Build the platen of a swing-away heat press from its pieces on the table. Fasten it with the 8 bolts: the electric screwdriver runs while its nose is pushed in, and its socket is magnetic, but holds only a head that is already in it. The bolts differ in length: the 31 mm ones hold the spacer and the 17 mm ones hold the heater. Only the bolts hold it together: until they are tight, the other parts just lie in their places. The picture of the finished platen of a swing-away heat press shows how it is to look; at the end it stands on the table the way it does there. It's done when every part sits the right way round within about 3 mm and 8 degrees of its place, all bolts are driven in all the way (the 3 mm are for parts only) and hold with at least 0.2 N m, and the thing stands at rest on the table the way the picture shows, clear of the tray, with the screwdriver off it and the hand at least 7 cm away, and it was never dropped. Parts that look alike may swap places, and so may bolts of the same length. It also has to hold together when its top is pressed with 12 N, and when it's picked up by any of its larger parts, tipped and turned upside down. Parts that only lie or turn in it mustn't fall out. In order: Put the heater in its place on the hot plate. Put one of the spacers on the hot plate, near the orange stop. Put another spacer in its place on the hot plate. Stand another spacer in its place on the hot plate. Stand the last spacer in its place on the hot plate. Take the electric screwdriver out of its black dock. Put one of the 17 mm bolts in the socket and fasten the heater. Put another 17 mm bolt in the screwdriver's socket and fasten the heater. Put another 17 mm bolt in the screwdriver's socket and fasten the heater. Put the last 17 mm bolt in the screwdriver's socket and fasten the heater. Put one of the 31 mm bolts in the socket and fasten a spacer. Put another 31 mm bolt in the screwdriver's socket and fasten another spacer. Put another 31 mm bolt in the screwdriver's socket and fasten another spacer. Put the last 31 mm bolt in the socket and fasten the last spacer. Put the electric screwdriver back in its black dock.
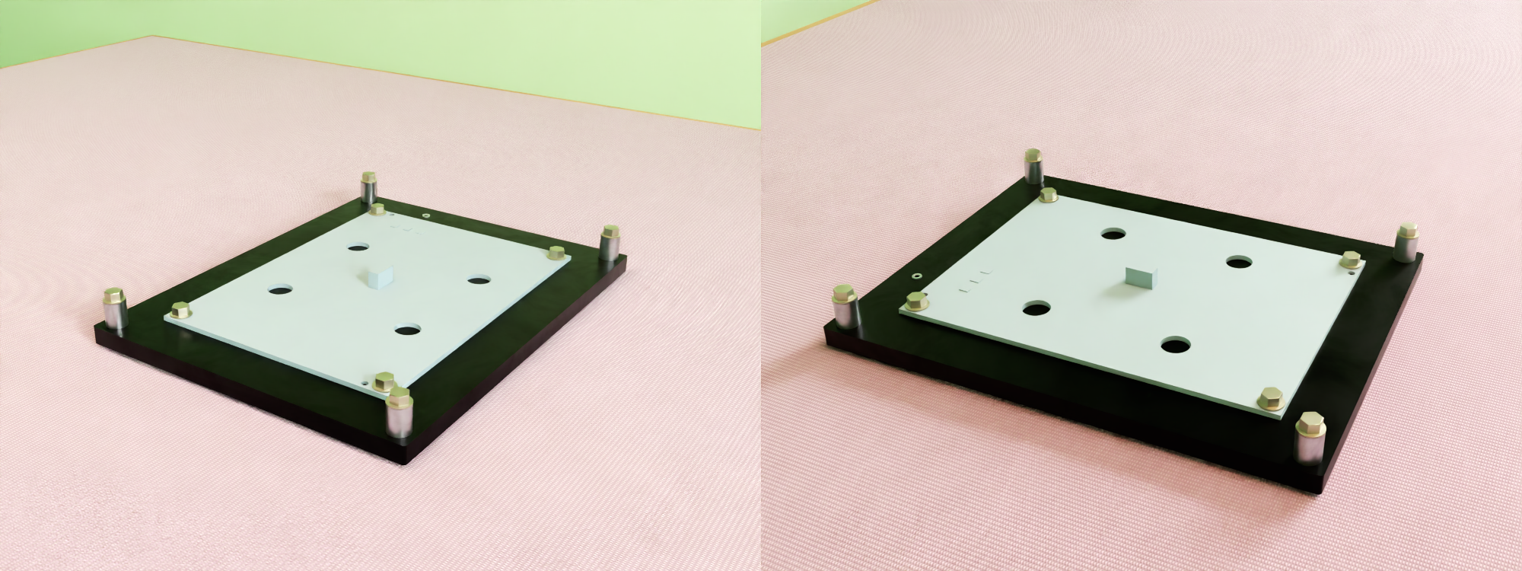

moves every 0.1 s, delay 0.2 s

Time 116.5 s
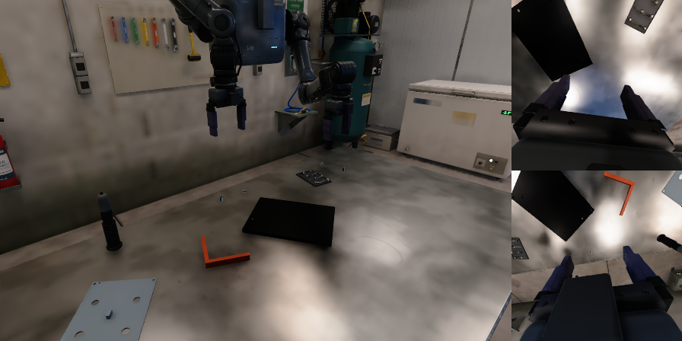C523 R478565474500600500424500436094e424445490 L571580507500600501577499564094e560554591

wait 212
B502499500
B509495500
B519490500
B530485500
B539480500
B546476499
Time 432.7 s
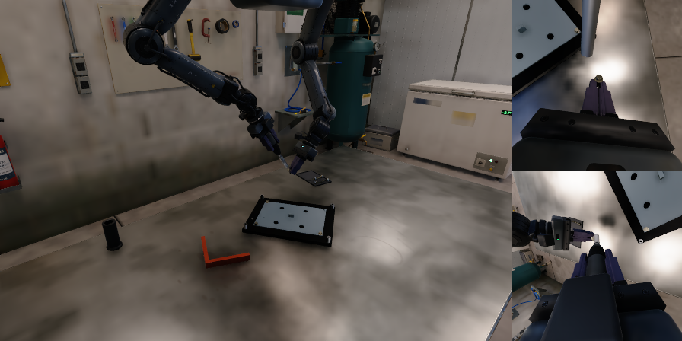C523 R518594525549584524447550431032e424501472 L536629539446580474457500590005e552512597

R500500500
hold
hold
hold
hold
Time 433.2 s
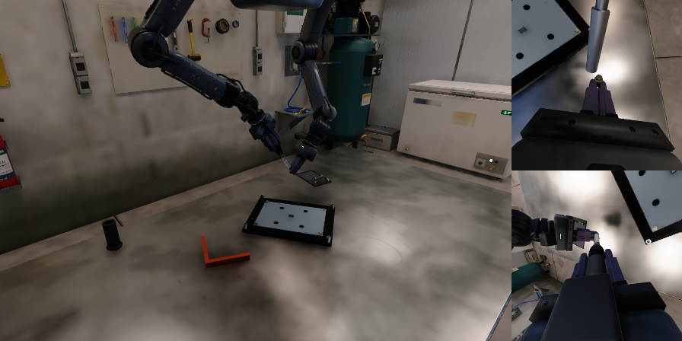C523 R519596527550583524448551432032e426502474 L536629539446580474457500590005e552512597

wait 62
L500500499499500499500
L501498497495503497500
L502496495492506496500
L503495494491508495500
L503495494490508495500
L502495494490507496500
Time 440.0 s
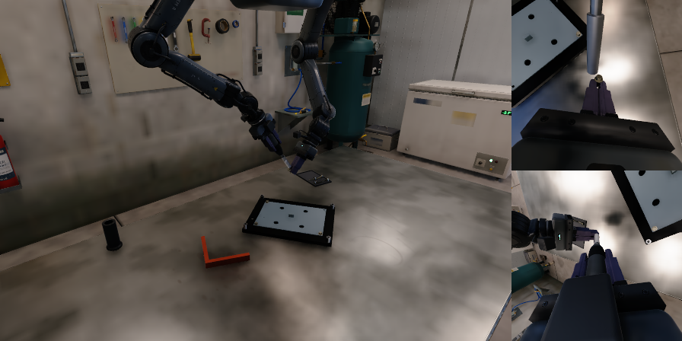C523 R519596527550583525448551432032e426502474 L537628538448580471462509592005e552512599

L501495495491506496500
L500495496
L498495497498501500500
R500499500 L498495498
R500499500499499499500 L499496498
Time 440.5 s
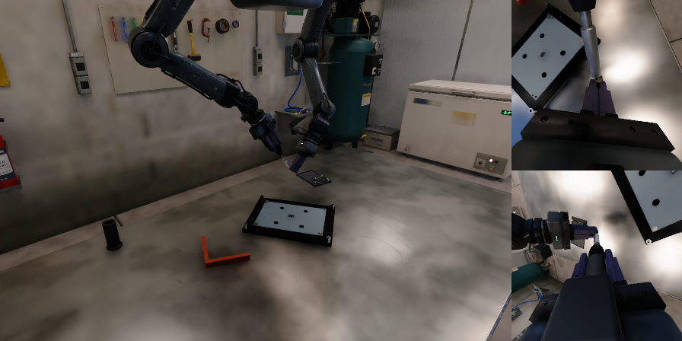C523 R519596527550583525448551432032e426502474 L538625535450579465473525593005e553510602

R500499500497494498500 L499498499502499501500
R500500500493487496500 L499499498503498501500
R501500499486478493500 L499499497503497502500
R500500501482470491500e509503485 L499499498503497502500
R500500501481466490500 L499499499503498502500
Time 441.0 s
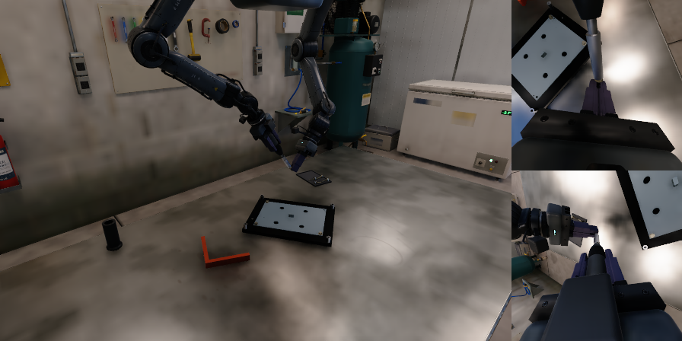C523 R519596527550583524461547421032e426503473 L537624534450580466471522593005e552510602

R501500500480465490500 L499499499503498502500
R501500501480466490500 L499499500503497502500
R500500501482468490500 L500499501503497502500
R500500501485473492500 L500499500502498502500
R500500500491484495500 L500499499502499501500
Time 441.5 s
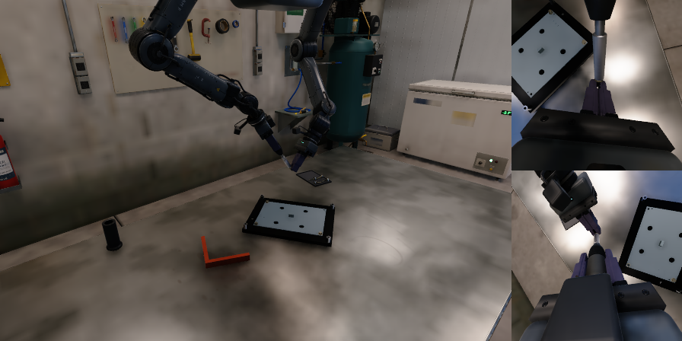C523 R519596527550583524519516403032e431504465 L537624534449580468467516593005e551510601

R500500501502502501500 L500499500502499501500
R500501501512517505500 L499499500501498501500
R500501501516526508500 L500500500501498501500
R500500502518529509500e495499509 L499499500502499501500
R500500501519529509500 L499499501503498502500
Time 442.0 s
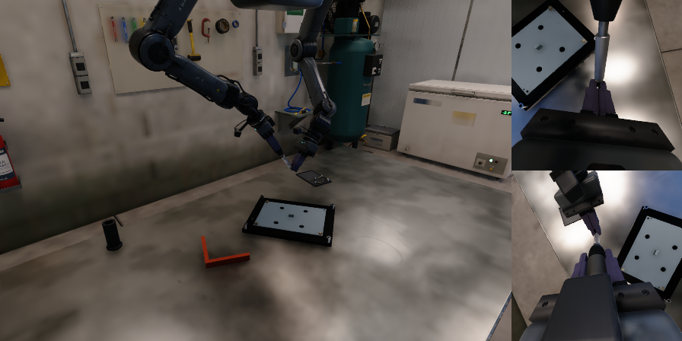C523 R519596527551583525532509406032e431504464 L537624534448580470464511592005e551510600

R500500500519529508500 L499499500503497502500
R500500501518530508500 L499500500503498502500
R501500502518528508500 L499500501503498502500
R502499500516523507500 L500500502504496502500
R500499500512517505500 L499500501504496502500
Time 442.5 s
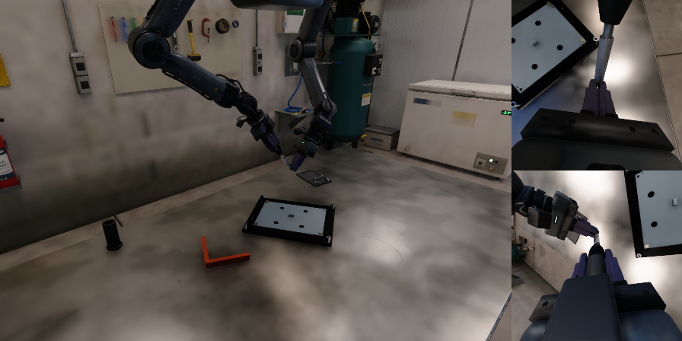C523 R519596527551583524467544416032e427503471 L537624535447580473460504591005e550511599

R500499500506509502500
hold
L500500500
R500499500
hold
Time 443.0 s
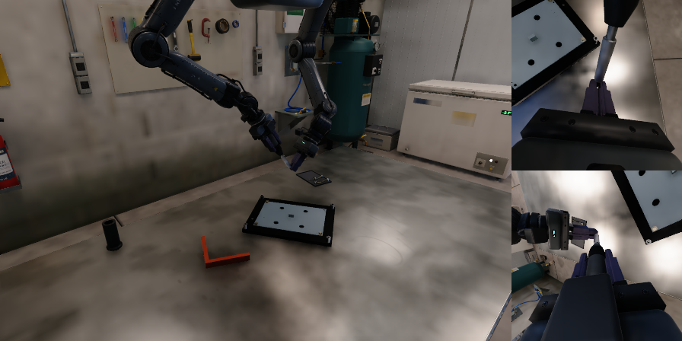C523 R519596527550583525448552432032e426502474 L536624535446580474456500590005e550511598

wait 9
L500500500500500501500
L499500500499500503500
L499500499498500505500
L499500499497500505500
L499500499497500505500
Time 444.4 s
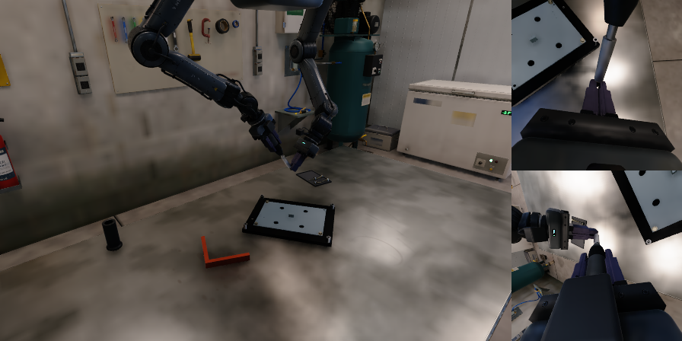C523 R519596527550583525448552432032e426502474 L536624535444578473456499590005e550511598

L498500500497500506500
L499500500498500505500
hold
hold
hold
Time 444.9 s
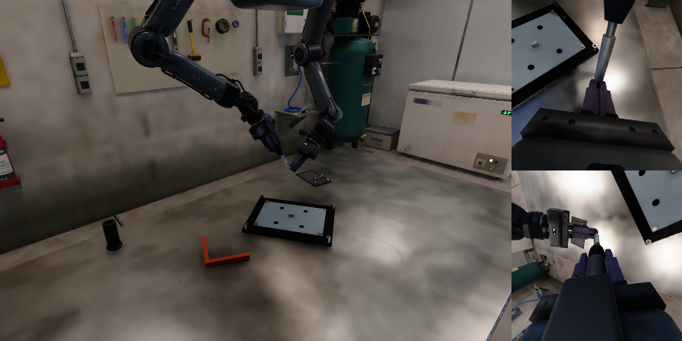C523 R519596527550583525448552432032e426502474 L536624535438572470456499590005e555514594

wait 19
L500500500500500500514
hold
hold
hold
hold
hold
L501501501
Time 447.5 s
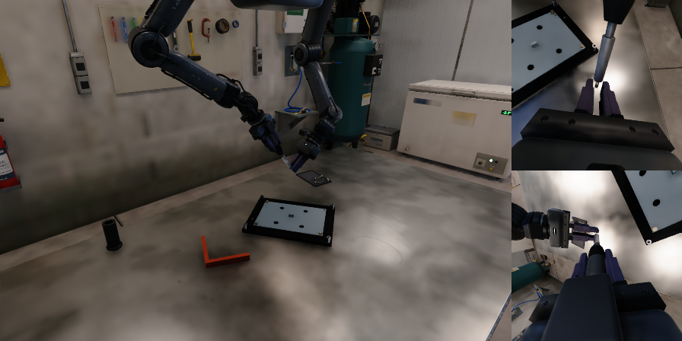C523 R520596527550583525448552432032e426502474 L536624535438572470456499590016e555514594

L508501508502500495500
R501499499500500501500 L517501515505500490500
R509500493498499503500 L522502520507501485500
R520502484496499506500 L527504519509501480496
R530504476495498510500 L530506517511500477500e492486522
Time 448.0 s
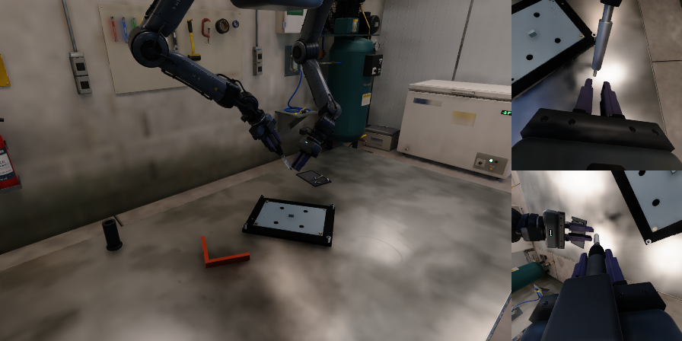C523 R520596527549584525448551432032e426502474 L541625540445580474456499590019e553512598

R535504472493497512500 L533509515511500476494
R539504469493498512500 L537511515511501475504
R539504469493498512500 L537513516512501475500
R538504468493498513500 L535516516511501477500
R538503468493499513500 L532517515509502481500
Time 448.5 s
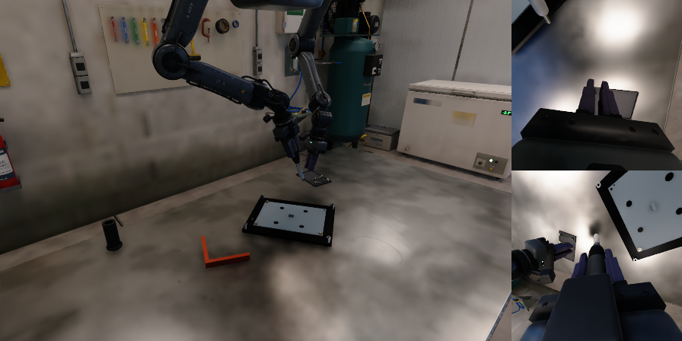C523 R538599513530594515442531425032e440512474 L559629549485599493457499590013e551506608

R537503470493499513500 L522517511505502487500
R535505472493499512500 L511516505503501493503e508509489
R528511477495500510500 L504509502
R521516483496500507500 L502503500500500499495
R512519491498500504500
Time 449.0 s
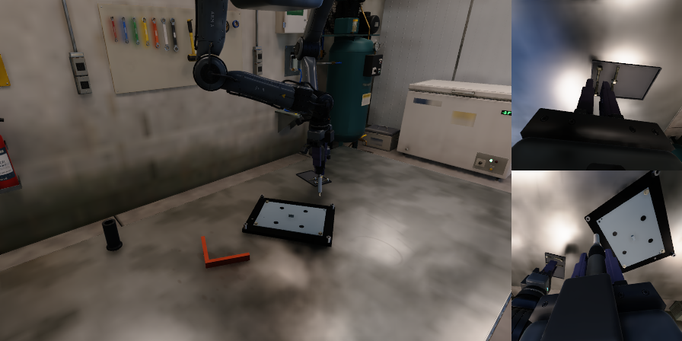C523 R556601498508600504440508421032e467521480 L570638555509599505459499591016e556510604

R505519496
R501511498 L499500500500500500505
hold
hold
hold
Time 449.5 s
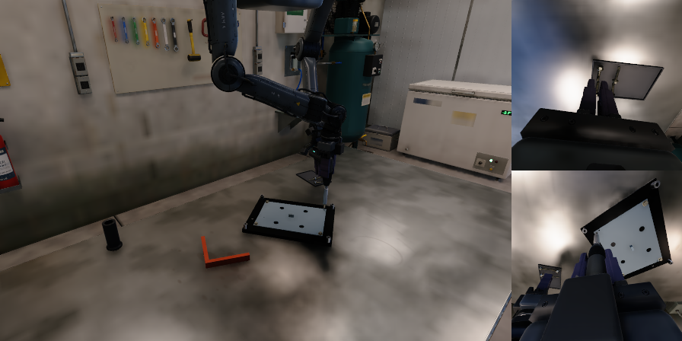C523 R563611492500600500439500421032e480522479 L571639555510599505459500591011e557510604

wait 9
R500499500499500500500
hold
hold
hold
hold
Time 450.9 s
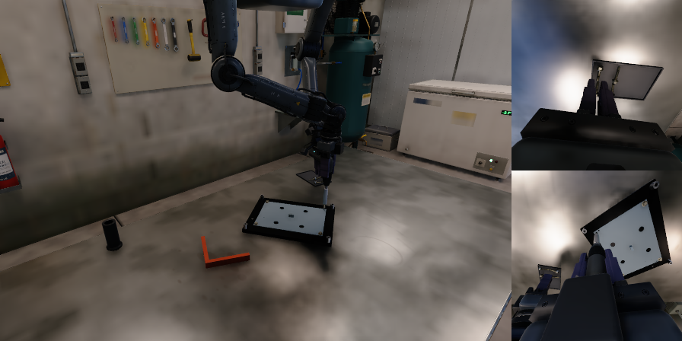C523 R563611492500600499439500421032e479522479 L571639555510599505459499591011e557510604

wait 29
R500500500 L500501500
R500503500 L500509501500499500500
R500507500 L501517502500498500500
R500506499 L501516500500498500500
R500504499 L501511500
R500504500 L500507501
R500503500 L499505501
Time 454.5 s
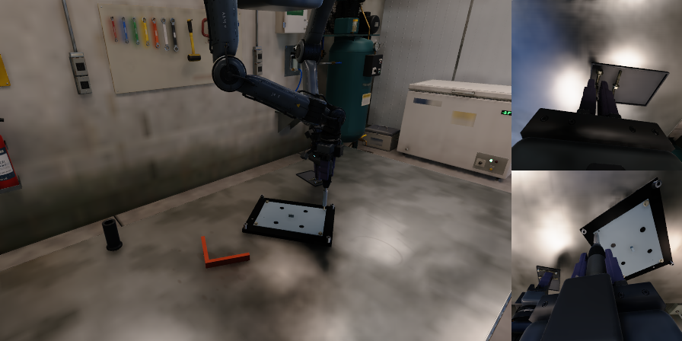C523 R562613492500600500439500421032e480522479 L571644556510599505457499590011e557513599

R500502499 L499505500
R501501498 L500505500
R501500499 L500503502
R501499501 L499501504
R500499501 L498501503
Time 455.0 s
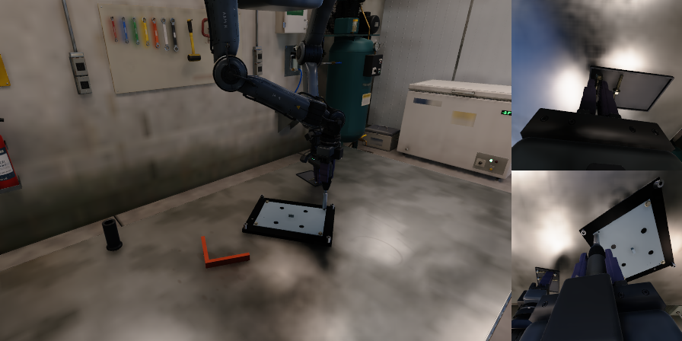C523 R562615492501600500439500420032e481522479 L570648556510599505457499590011e557514596

R499499501
R498499500 L500502499
R498499499 L500503500500500500489
hold
R499500498500500501500
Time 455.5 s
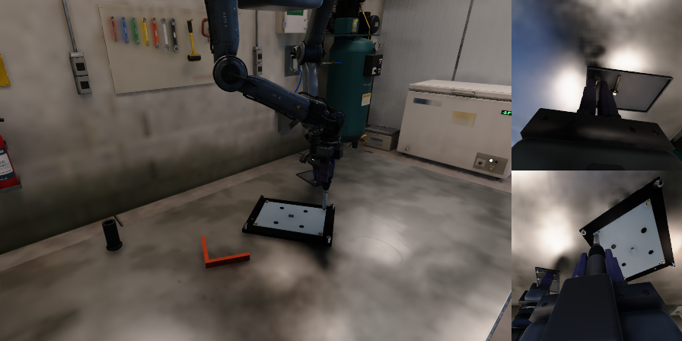C523 R562615493501600499439500421032e481522479 L570648557510599505457499590011e557514596

R500499498
R501499499
hold
R500500500
hold
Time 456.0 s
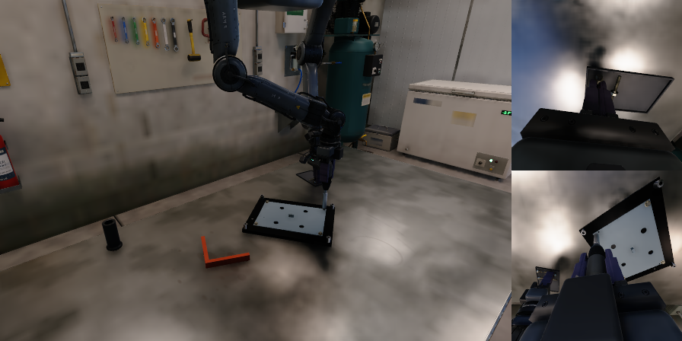C523 R562615492501600500439501421032e481522479 L570649557510599505457499590005e557514595

R499499500
hold
hold
hold
hold
